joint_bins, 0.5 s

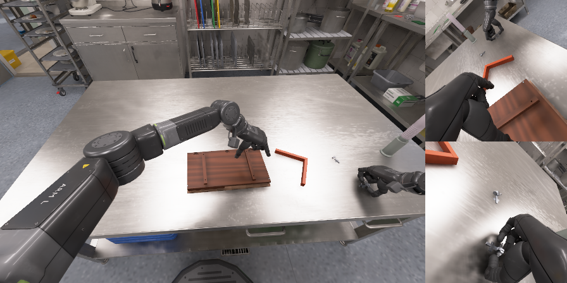R joints -2 89 -32 80 -60 18 148, 380 -607 -4, 0 0 -100, 100 1 0, 14, tips 17 26 106, 17 67 107, 6 43 74, -10 41 66, -21 39 59. L joints 76 -3 -83 58 97 -55 -41, 483 -184 92, -1 -6 -100, 4 100 -6, 72, tips 15 12 123, 15 -105 124, 6 -44 74, -10 -40 66, -21 -39 59. Torso joints 275. Base. Camera 100 -9 603, 67 -4 -74, -6 -100 0

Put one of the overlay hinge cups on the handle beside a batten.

128 128 128 128 128 128 128 15 128 130 128 129 123 128 128 128 128 128 128 128 128 128 128 128 128 128 128 128 128 128 191 128 128 128 128 128 128 128 128 128 128 128 128 128 128 128 128 128 128 128
